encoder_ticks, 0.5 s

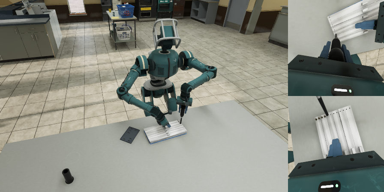R joints 64 43 -79 86 -79 59 -58, 497 -118 51, 0 59 -81, 100 0 0, 0. L joints 94 10 -96 80 -85 85 39, 482 -9 161, 0 0 -100, -50 -87 0, 35. Torso joints 356. Base. Camera 1366 -572 999, -79 23 -57, 28 96 0
2772,2537,1155,3030,1154,2725,1393,0,3120,2164,952,2960,1081,3018,2495,35,356,0,0,2048

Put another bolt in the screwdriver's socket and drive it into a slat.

2772,2536,1155,3028,1155,2726,1392,0,3109,2165,945,2959,1073,3009,2494,0,356,0,0,2048
